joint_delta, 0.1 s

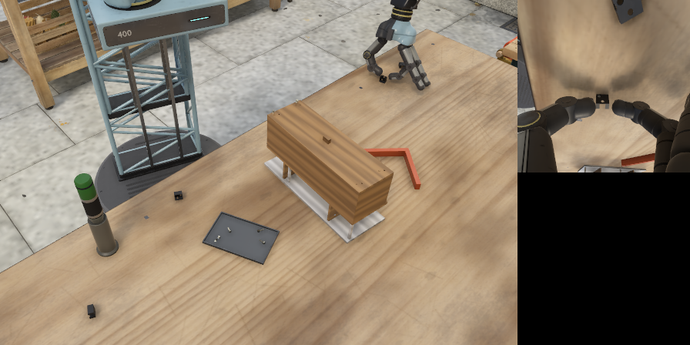R joints -66 59 11 81 -31 55 62, 343 681 779, 20 -24 -95, 84 54 4, 21, tips 0 -23 158, 30 122 159, 0 21 161, -30 123 158. Torso joints 505. Base. Camera 1377 -184 1638, -65 28 -71, 39 92 0

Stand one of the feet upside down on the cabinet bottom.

R499503499499499496501499t500500500i500503497m500500500r500502498 B500500500
